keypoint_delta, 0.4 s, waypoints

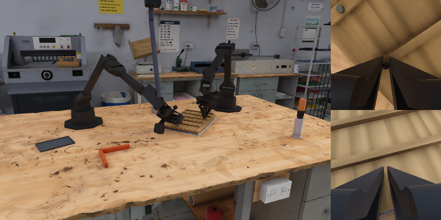R 71 434 1181, 48 67 56, 76 0 -65, 4. L 226 425 1280, 0 100 0, -39 0 92, 6. Camera 1230, 0 29 96, 100 -1 0

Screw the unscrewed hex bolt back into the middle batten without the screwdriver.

R500500500 L500500500519500496483500503
